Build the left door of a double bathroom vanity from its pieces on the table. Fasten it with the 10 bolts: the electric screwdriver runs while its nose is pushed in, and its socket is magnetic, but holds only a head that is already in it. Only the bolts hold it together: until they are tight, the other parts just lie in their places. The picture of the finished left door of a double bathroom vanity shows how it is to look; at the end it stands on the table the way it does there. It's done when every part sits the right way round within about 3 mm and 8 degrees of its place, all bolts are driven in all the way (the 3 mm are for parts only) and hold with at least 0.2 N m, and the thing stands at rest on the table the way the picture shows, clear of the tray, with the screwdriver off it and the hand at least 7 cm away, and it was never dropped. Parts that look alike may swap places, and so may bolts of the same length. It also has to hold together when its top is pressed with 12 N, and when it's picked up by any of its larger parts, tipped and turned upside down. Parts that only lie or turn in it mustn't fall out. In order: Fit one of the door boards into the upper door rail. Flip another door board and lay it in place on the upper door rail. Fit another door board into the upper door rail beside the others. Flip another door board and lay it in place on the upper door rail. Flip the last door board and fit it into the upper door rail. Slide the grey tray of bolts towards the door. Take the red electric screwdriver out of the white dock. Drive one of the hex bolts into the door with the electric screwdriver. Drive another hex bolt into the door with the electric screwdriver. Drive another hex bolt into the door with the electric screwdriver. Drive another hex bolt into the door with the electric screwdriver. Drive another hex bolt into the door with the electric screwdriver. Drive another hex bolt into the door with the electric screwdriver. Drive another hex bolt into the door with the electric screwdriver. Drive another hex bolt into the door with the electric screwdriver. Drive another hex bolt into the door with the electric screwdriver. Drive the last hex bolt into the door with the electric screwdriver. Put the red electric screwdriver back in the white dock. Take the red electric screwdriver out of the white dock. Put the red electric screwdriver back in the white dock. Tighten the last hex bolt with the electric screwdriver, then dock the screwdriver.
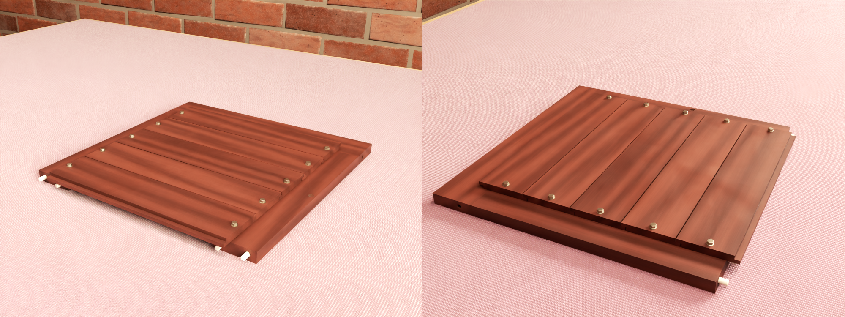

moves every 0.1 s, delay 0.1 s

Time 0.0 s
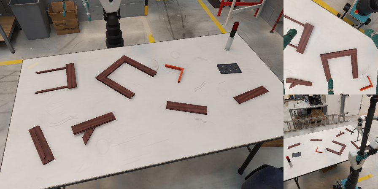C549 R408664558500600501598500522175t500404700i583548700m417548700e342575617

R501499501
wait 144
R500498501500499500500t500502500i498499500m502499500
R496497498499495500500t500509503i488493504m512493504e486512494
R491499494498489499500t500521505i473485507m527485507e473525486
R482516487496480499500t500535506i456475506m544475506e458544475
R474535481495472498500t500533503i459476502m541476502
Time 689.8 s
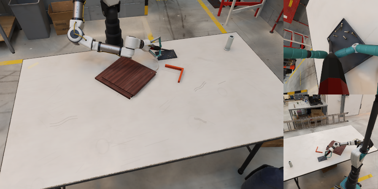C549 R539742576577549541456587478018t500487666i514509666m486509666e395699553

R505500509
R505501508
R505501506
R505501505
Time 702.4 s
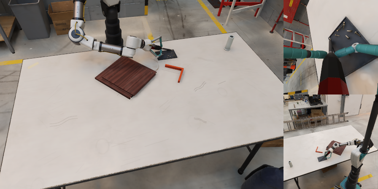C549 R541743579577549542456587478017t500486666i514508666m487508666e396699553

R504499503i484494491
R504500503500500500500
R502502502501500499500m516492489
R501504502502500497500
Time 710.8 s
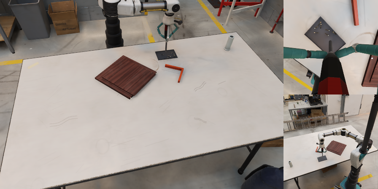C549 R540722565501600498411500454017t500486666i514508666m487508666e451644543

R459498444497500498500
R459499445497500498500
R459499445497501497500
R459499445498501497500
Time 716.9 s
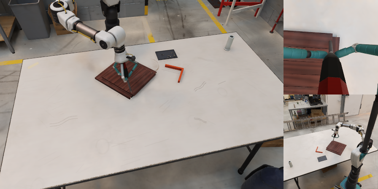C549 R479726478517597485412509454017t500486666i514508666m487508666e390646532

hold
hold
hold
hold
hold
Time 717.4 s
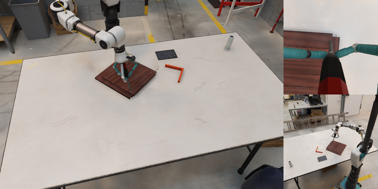C549 R479726478517597485412509454017t500486666i514508666m487508666e390646532

hold
hold
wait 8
R500498501
Rt500509495
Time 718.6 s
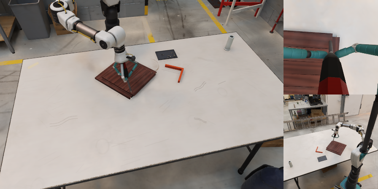C549 R479726478517597485412509454017t500486666i514508666m487508666e390646532

R500499501
R500499501
hold
R500499502i485492490
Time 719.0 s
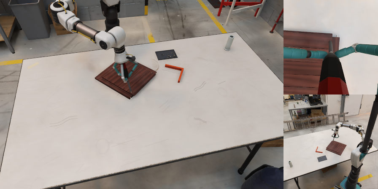C549 R479727477517597485412509454017t500486666i514508666m487508666e390647532

R499499502
hold
R499499502
R499499503
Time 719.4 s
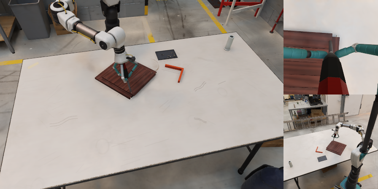C549 R479727477517597485412509454017t500486666i514508666m487508666e390647532

R499500503
hold
R499499502
R499499502
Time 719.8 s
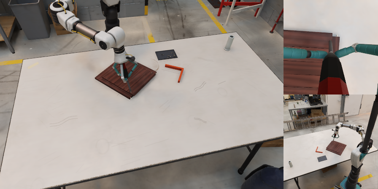C549 R478727478517597485412509454017t500486666i514508666m487508666e389647532

R501498501501500502500
R504497499503501504500
R507495497504501506500
R509495496505500508500
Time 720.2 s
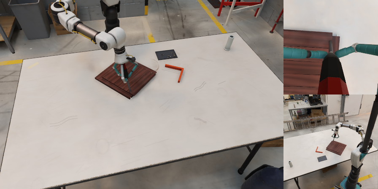C549 R479728477515598487411508454017t500486666i514508666m487508666e390647532

R510496495505500509500
R510496495506500509500
R509497495506500508500
R509498496505500508500
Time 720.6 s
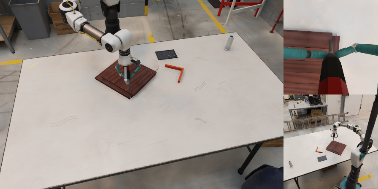C549 R481727476506600494411503455017t500486666i514508666m487508666e402646531

R508499497505500508500
R507499497504500507500
R505499499503500505500
R503500500
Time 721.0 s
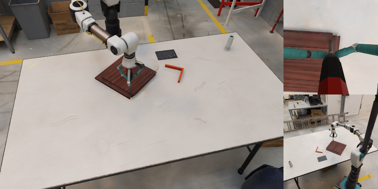C549 R483728474498600500411498455017t500486666i514508666m487508666e415646532

R501500501
R500500501
R500500501
hold
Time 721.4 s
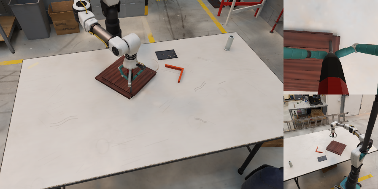C549 R483728474496600501411497455017t500486666i514508665m487508666e419646533

R500500502
hold
hold
hold
hold
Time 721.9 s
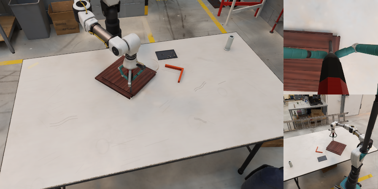C549 R483729474496600501411497455017t500486666i514508665m487508666e419646533

hold
Re501511501
hold
hold
hold
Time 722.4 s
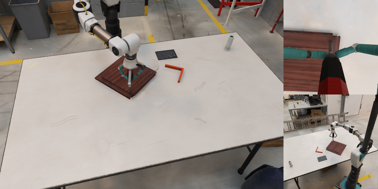C549 R483729474496600501411497455017t500486666i514508665m487508666e419648533

hold
hold
hold
Rm515492490
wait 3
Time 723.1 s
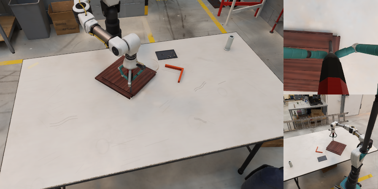C549 R483729474496600501411497455017t500486666i514508665m487508666e419648533

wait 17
Ri485493491
hold
hold
hold
hold
hold
R500501501
R500503501
R500505502
R500505502
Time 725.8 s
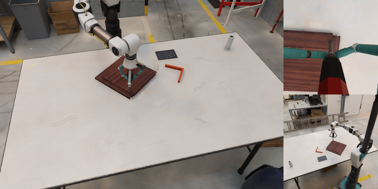C549 R483729474496600501411497455017t500486666i514508665m487508666e419649533

R500505502
hold
R500504501
hold
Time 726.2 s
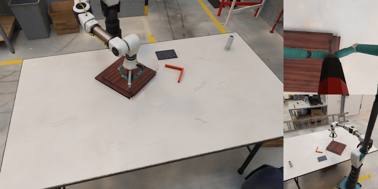C549 R483729474497600501411497455017t500487666i514508665m487508666e420649533

hold
hold
hold
hold
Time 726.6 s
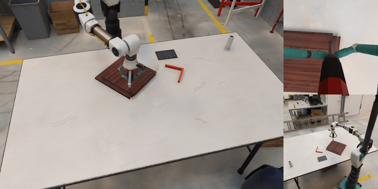C549 R483730474496600501411497455017t500487666i514508665m487508666e420649533

hold
R500503502
Ri485492491
hold
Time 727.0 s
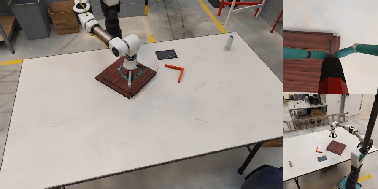C549 R483730474496600501411497455017t500487666i514508665m487508666e420649533

R499503501
hold
hold
R500503501
